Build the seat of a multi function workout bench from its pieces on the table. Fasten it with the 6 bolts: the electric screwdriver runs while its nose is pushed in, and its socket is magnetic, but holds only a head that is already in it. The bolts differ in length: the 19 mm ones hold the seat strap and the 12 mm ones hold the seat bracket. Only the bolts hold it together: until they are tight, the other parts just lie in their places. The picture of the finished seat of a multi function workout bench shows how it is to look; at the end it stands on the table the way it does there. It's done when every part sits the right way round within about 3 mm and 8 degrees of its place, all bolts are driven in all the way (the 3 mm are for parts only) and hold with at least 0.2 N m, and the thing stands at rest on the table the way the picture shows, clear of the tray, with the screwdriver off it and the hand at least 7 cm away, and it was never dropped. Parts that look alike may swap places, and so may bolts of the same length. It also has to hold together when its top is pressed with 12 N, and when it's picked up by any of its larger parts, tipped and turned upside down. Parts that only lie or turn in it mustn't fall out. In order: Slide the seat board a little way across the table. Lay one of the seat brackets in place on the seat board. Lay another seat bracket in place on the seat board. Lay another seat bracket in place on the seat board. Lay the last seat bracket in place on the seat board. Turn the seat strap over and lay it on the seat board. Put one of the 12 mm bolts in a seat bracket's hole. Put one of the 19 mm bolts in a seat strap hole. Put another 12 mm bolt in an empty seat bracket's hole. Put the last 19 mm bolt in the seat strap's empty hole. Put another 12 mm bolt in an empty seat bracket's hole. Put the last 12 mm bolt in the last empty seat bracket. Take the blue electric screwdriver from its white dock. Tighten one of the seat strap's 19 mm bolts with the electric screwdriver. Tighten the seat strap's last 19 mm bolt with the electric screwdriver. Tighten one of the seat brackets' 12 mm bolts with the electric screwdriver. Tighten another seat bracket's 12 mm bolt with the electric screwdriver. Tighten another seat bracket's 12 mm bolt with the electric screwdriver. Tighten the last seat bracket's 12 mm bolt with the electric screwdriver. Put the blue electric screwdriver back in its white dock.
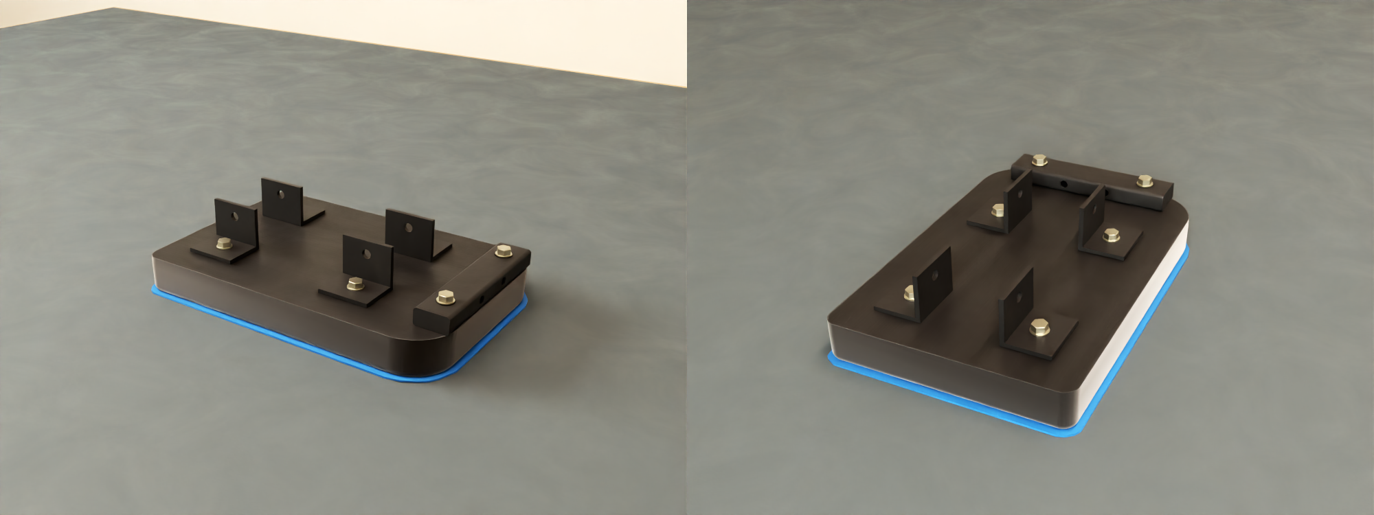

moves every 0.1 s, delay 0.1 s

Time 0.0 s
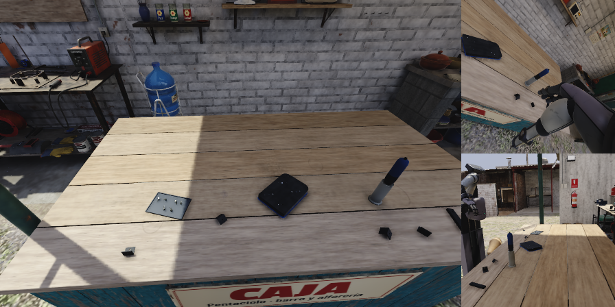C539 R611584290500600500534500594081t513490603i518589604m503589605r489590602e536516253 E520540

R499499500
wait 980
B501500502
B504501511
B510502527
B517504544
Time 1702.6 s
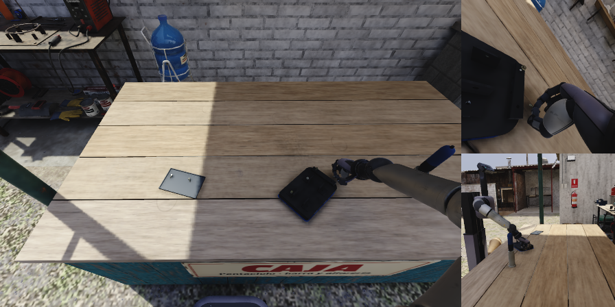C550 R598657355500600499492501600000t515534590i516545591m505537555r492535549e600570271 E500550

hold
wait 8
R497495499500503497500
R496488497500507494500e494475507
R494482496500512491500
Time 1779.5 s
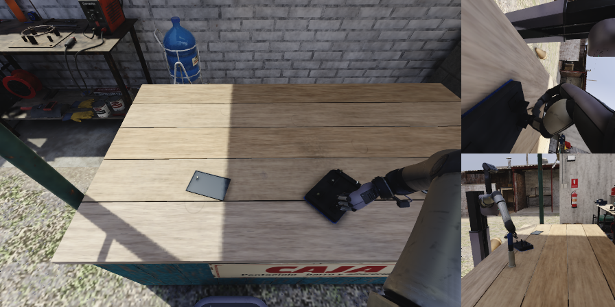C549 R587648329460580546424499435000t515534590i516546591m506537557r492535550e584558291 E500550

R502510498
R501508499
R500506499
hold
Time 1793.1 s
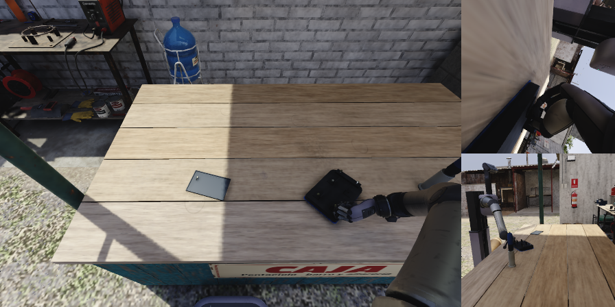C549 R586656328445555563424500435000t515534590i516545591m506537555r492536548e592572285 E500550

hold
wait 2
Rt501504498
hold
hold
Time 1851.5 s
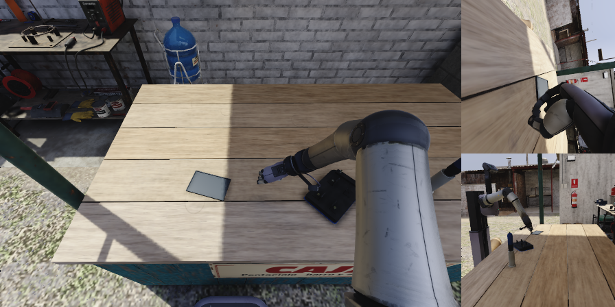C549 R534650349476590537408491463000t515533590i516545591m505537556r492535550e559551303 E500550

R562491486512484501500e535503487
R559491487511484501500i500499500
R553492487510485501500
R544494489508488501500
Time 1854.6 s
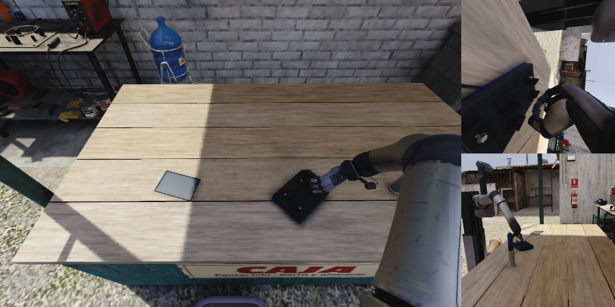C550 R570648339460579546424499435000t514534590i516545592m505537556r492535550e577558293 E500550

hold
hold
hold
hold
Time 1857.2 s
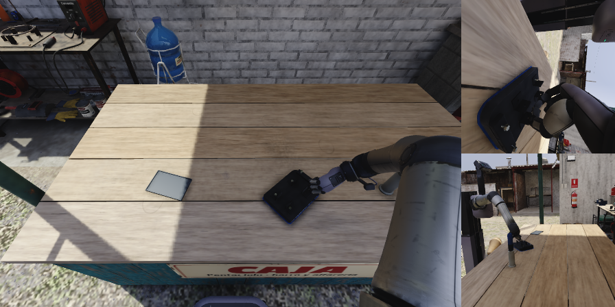C550 R566651341459579546425499434000t515533590i516545592m505537556r492535550e575561295 E500550

R499510498
R499507498
R500505498
R500503499
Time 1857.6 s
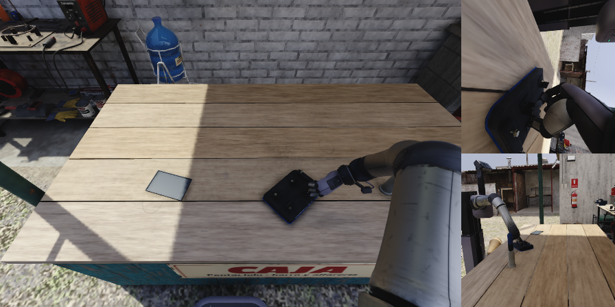C550 R566654340459579546425499434000t515533590i516545592m505537556r492535550e575563295 E500550

hold
hold
hold
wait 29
Rt500502500
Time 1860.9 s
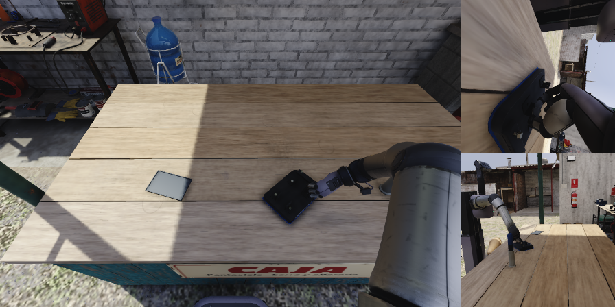C550 R567655340459579546425499434000t515533590i516545592m505537556r492535550e575564295 E500550

hold
Rt500502499
hold
hold
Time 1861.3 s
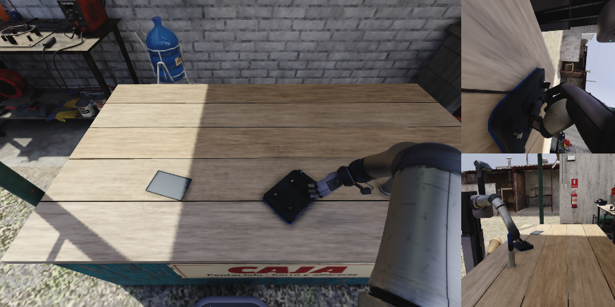C550 R567655340459579546425499434000t515534590i516545592m505537556r492535550e575564295 E500550

hold
hold
hold
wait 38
Ri500497498
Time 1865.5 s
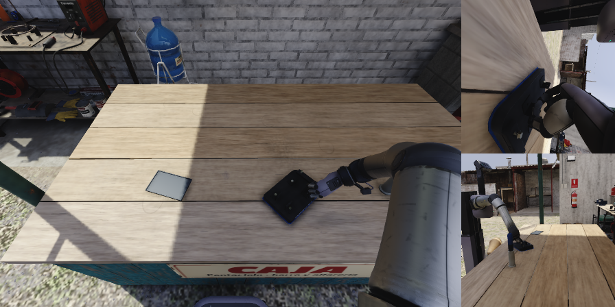C550 R567655340459579546425499434000t515534590i516545592m505537556r492535550e575564295 E500550

hold
hold
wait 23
Rt499502499
hold
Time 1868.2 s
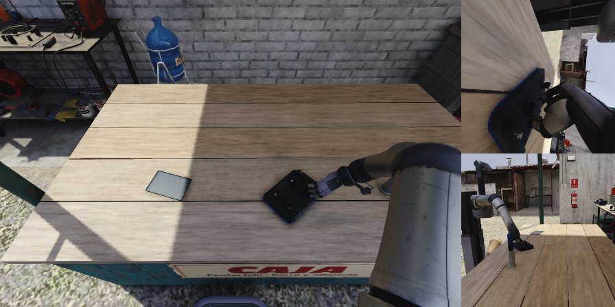C550 R567655340459579546425499434000t515533590i516545591m505537556r492535550e575564295 E500550

hold
Rt500502499
hold
hold
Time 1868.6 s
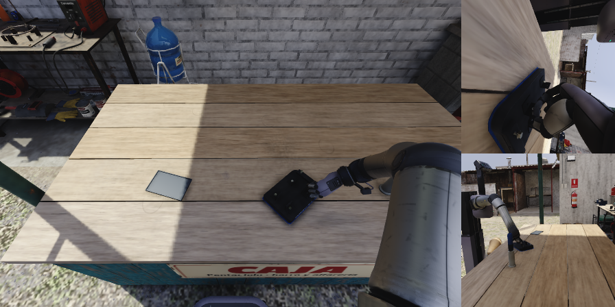C550 R567655340459579546425499434000t514533590i516545592m505537556r492535550e575564295 E500550

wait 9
R499501499504500502500t501503498
R497503498509500507500i501496498m500500499
R496505497512501510500r499500499
R496505496514500512500
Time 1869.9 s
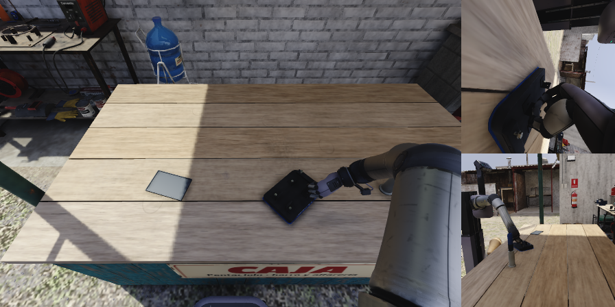C550 R566656340456575550425500434000t514533590i516545591m506537555r492535550e578566294 E500550

R496505497513500511500
R496504497511500509500m500501499
R496503498509500507500
R497502499507500505500
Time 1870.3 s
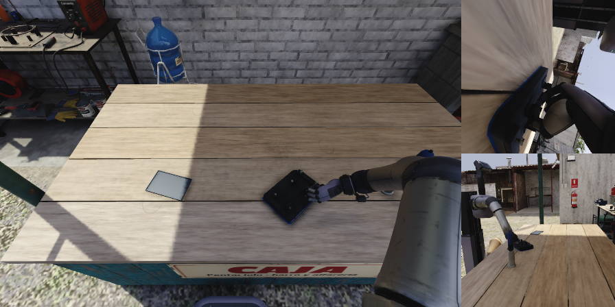C550 R565657340448563559425500434000t515533590i516545592m506537555r491535549e581569292 E500550

R498501499505500504500
R499500499503500503500r500500499
R499500499502500502500
hold
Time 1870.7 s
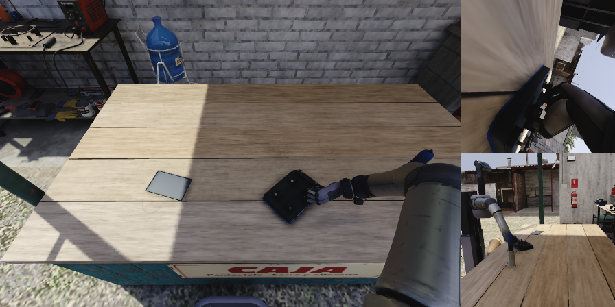C550 R564657339445556562425500434000t515533590i516545592m505538554r491535549e583571291 E500550

R499499499
hold
hold
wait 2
Rt500504499
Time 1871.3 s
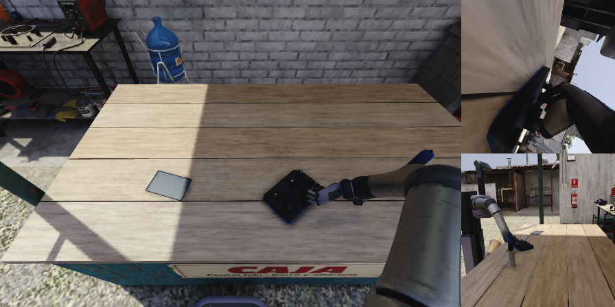C550 R564657339445555563425500434000t515533590i516545592m505538554r491535548e583572291 E500550

hold
hold
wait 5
R499500499
R499502499
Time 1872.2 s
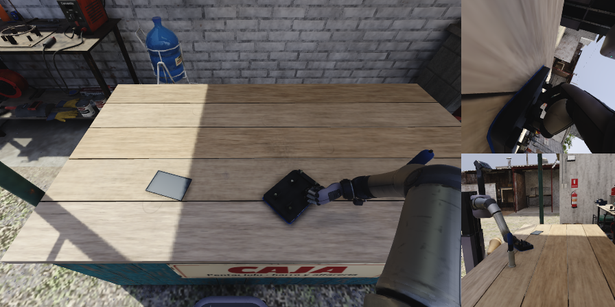C550 R564657339445555563425500434000t514534590i516545592m505538554r491535548e583572291 E500550

Rt501503498
R499502499
hold
hold
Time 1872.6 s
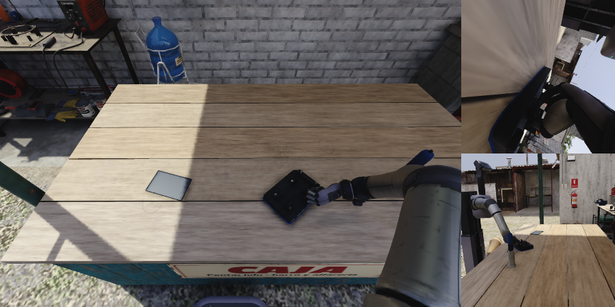C550 R564658339445555563425500434000t515534590i516545592m505538554r491535548e583573291 E500550

R499500500
R499500500501500501500
hold
R499500500
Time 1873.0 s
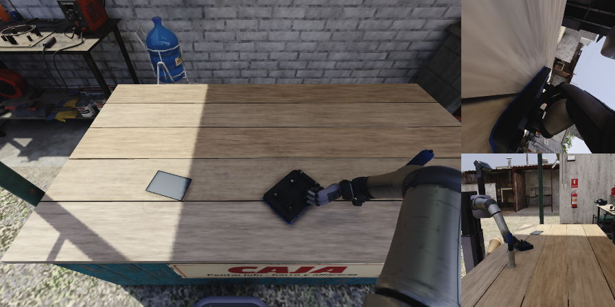C550 R564658339444554563425499434000t515534590i516545592m506538554r491535548e583573291 E500550

R498500500501500501500
hold
hold
R499501500
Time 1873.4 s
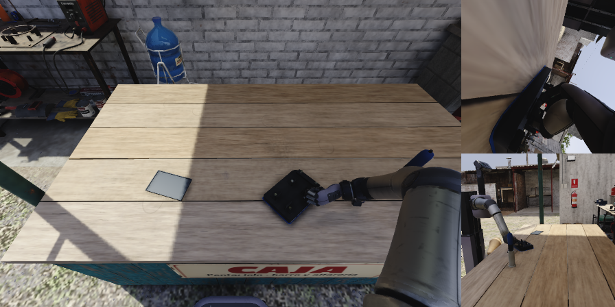C550 R564658339444553564425499434000t515533590i516545591m505538554r491535548e583574291 E500550

hold
hold
R499502500
hold
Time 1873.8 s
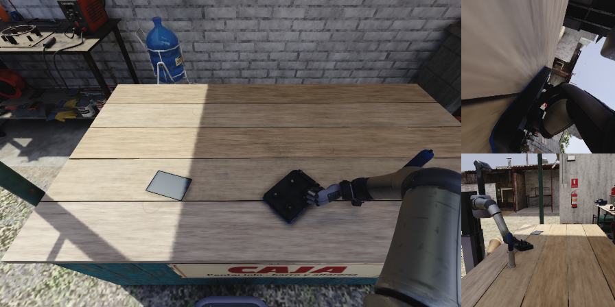C550 R564659340444553564425499434000t515533590i516545591m505538554r491535548e583574291 E500550

hold
hold
hold
hold
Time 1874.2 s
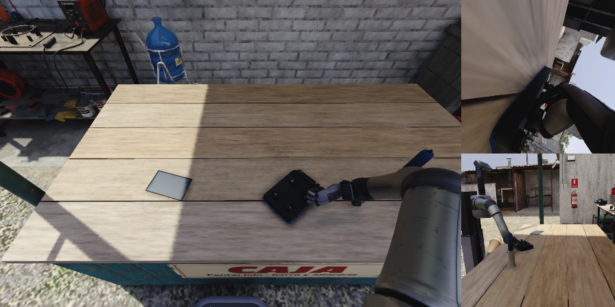C550 R564659340444553564425499434000t515533590i516545591m506538554r491535548e583574291 E500550

hold
hold
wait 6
Rt501504498
hold
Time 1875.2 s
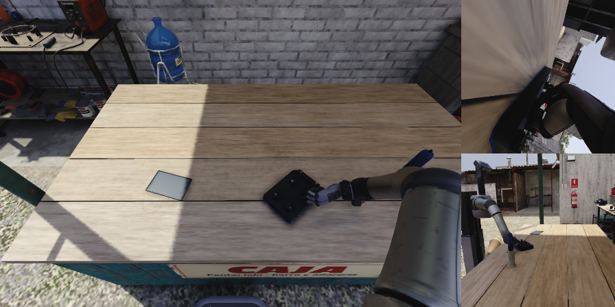C550 R564659340444553564425499434000t515533590i516545591m506538554r491535548e583574291 E500550

Ri500497499
hold
hold
hold
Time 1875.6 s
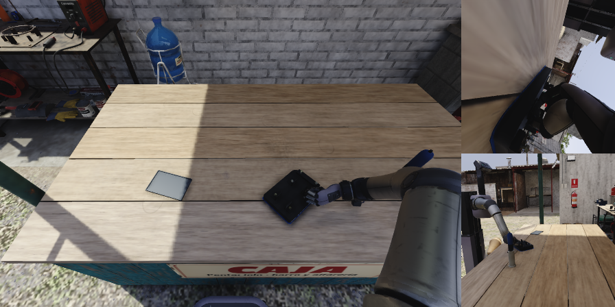C550 R564659340444553564425499434000t515533590i516545591m506538554r491535548e583574291 E500550

hold
hold
hold
hold
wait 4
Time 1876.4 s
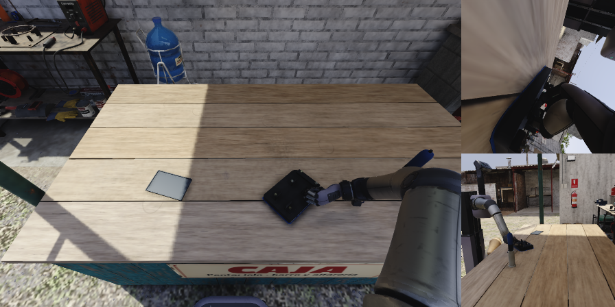C550 R564659340444553564425499434000t515533590i516545591m506538554r491535548e583574291 E500550

hold
hold
hold
hold
hold
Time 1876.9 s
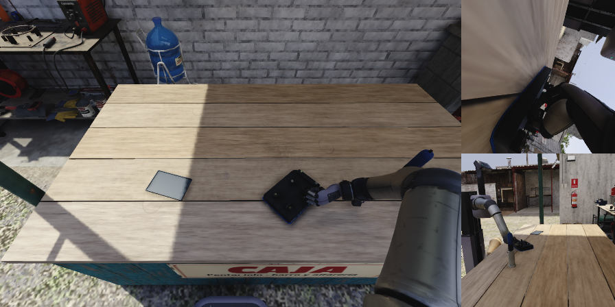C550 R564659340444553564425499434000t515533590i516545591m506538554r491535548e583574291 E500550

hold
hold
hold
hold
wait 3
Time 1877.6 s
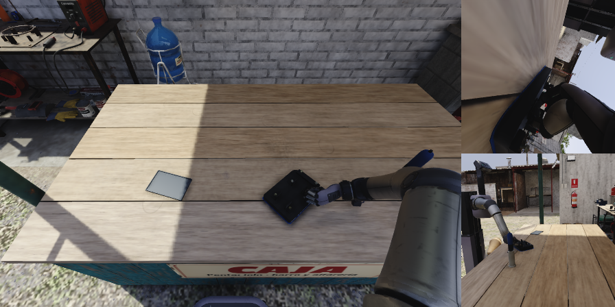C550 R564659340444553564425499434000t515533590i516545591m506538554r491535548e583574291 E500550

hold
Ri500498499
hold
hold
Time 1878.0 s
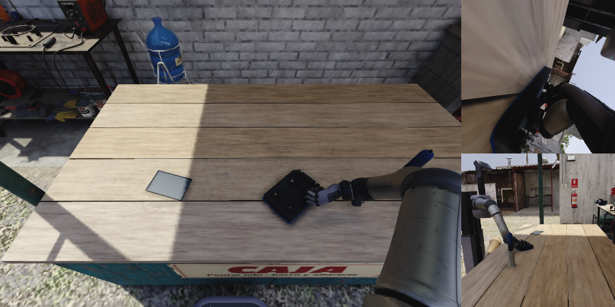C550 R564659340444553564425499434000t515533590i516545591m506538554r491535548e583574291 E500550

hold
hold
hold
Rt501504498
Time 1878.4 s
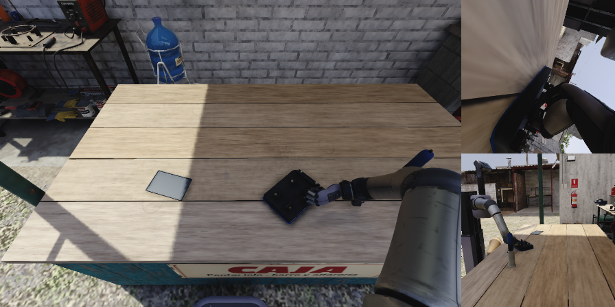C550 R564659340444553564425499434000t515533590i516545591m506538554r491535548e583574291 E500550

hold
hold
hold
hold
hold
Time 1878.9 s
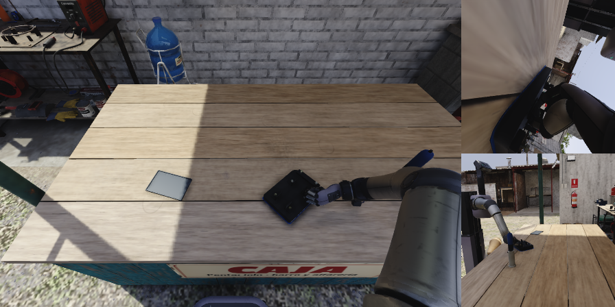C550 R564659340444553564425499434000t515534590i516545591m506538554r491535548e583574291 E500550

hold
hold
hold
hold
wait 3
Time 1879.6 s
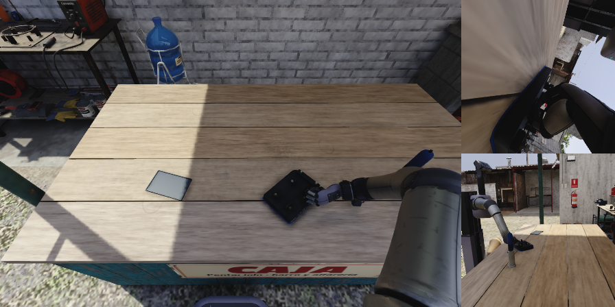C550 R564659340444553564425499434000t515534590i516545591m506538554r491535548e583574291 E500550

Ri500498500
R499501499499500499500t501503498i500499500m500499501r500500501
Rt501503499
R500501499t501502499m500499502r501500502
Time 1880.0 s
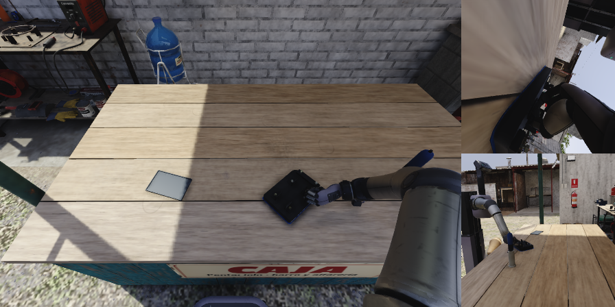C550 R564659340444553564425499434000t515534590i516545591m506537555r491535548e583574291 E500550

R500501499499500499500
Rm500500502r500499502
R500501499499500498500t500501499m500500501r500500501
Rt500501500i500499500m500500499r500500499
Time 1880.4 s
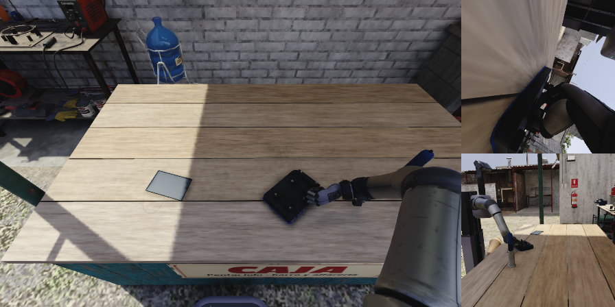C550 R564659340444554563425499434000t515534590i516545591m506537557r492535551e583574291 E500550

R500501499499500499500t500499500i500501500m500500499
Rt500497500i500502500
Rt500496500i499504500
Rt500495501i499506500
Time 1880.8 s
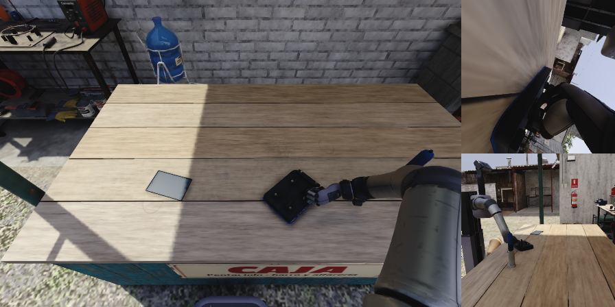C550 R564659340445555563425499434000t515532590i516546591m506537556r492535549e583573291 E500550

Rt500491502i499510501m500500503r500499503
Rt500490502i498510501m500500505r500499504
Rt501491502i499508501r500499505
Rt501494500i499505500m500500503
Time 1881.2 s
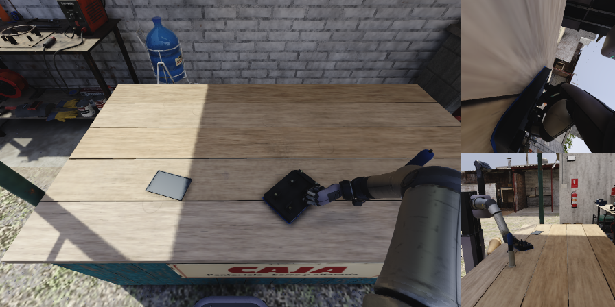C550 R564659339445555563425499434011t513523591i514557592m506536560r492534553e583573291 E500550

R500499499499500499500t501497500i500502500m500500502r500500502
R501493498496500497500t501502499i500497499m500500501
R501487497493500494500m500500499r500500499
R500481497490500491500t501503500m500500498r500500498e495471501
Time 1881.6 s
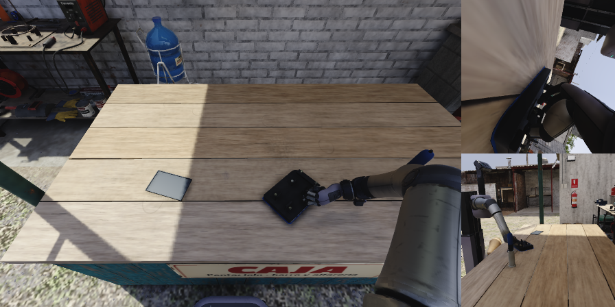C550 R565658339446559561425499434012t514522590i514556591m506536562r492534555e582571291 E500550

R500480497489500490500
R500485498491500492500i500499500m500500498
hold
Rr500501499
